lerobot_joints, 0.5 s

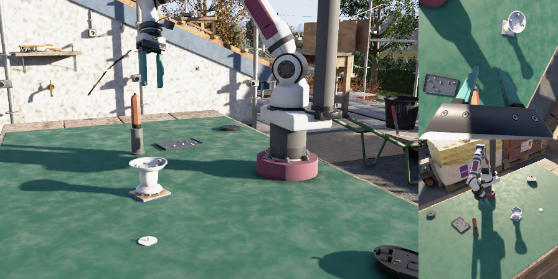R joints 44 26 85 -11 95 -10, 329 -218 244, 8 34 -94, 92 34 20, 44. Camera 615 1044 391, -33 -91 -24, -94 34 -1
{"j1.pos": 44.3, "j2.pos": 26.1, "j3.pos": 85.4, "j4.pos": -11.2, "j5.pos": 95.3, "j6.pos": -10.2, "grip.pos": 55}

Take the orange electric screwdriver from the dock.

{"j1.pos": 44.0, "j2.pos": 36.7, "j3.pos": 69.0, "j4.pos": -24.3, "j5.pos": 88.6, "j6.pos": -10.3, "grip.pos": 55}
